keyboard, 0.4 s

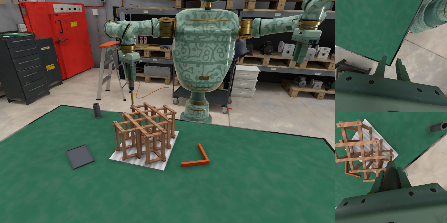R -177 298 931, 2 100 2, -69 0 72, 34. L 569 182 847, 0 100 0, 4 0 100, 26. Base. Camera 628, 1 47 88, 100 -2 0

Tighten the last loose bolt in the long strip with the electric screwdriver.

R> d1 f2 x10
